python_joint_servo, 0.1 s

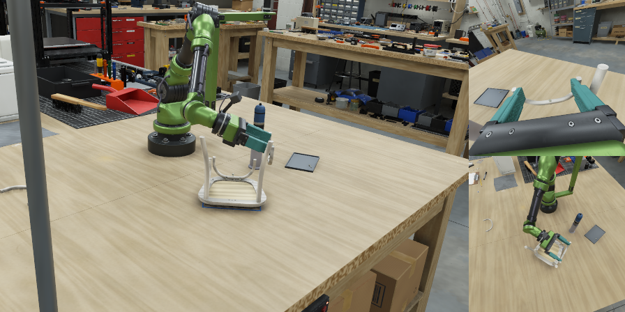R joints 7 30 -29 117 70 91 13, 467 -58 170, 69 63 -35, 67 -74 0, 91. Camera 1208 -1032 596, -62 70 -36, 73 68 6
arm.servo_j([0.121, 0.524, -0.513, 2.039, 1.228, 1.588, 0.231])
arm.gripper.move(0.091)

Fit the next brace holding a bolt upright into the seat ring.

arm.servo_j([0.150, 0.635, -0.468, 2.042, 1.297, 1.600, 0.111])
arm.gripper.move(0.094)
